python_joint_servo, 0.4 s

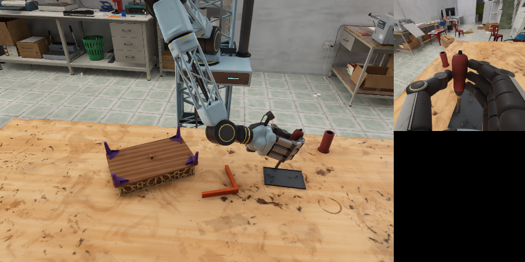R joints 18 56 33 110 57 57 -52, 581 343 156, -29 91 -28, 96 27 -12, 29, tips 0 -26 175, 30 25 177, 0 26 177, -30 24 178. Torso joints 483. Camera 1359 60 702, -83 -6 -56, -8 100 2
arm.servo_j([0.307, 0.981, 0.576, 1.918, 0.991, 0.989, -0.912])
arm.gripper.move(0.029)
arm.move_thumb(0.000, -0.026, 0.175)
arm.move_index(0.030, 0.025, 0.177)
arm.move_middle(0.000, 0.026, 0.177)
arm.move_ring(-0.030, 0.024, 0.178)
torso.move(0.483)

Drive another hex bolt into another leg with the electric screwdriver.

arm.servo_j([0.087, 0.909, 0.539, 1.777, 0.703, 0.879, -0.303])
arm.gripper.move(0.014)
arm.move_thumb(0.000, -0.007, 0.167)
arm.move_index(0.030, 0.014, 0.174)
arm.move_middle(0.000, 0.015, 0.174)
arm.move_ring(-0.030, 0.015, 0.175)
torso.move(0.482)
